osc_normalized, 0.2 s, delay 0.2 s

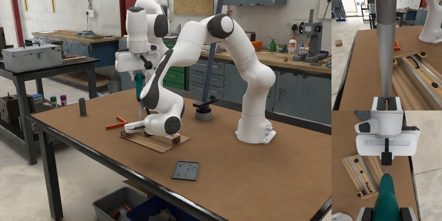R 559 79 365, 0 0 -100, 97 -26 0, 35. L 563 91 151, -25 -92 -30, -96 26 -1, 3. Camera 1456 1135 686, -67 -67 -33, -70 71 -1

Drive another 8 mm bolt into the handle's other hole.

[0.000, 0.000, 0.000, 0.000, 0.000, 0.000, 0.99, -0.001, -0.007, -0.003, -0.145, 0.046, -0.001, 0.86]
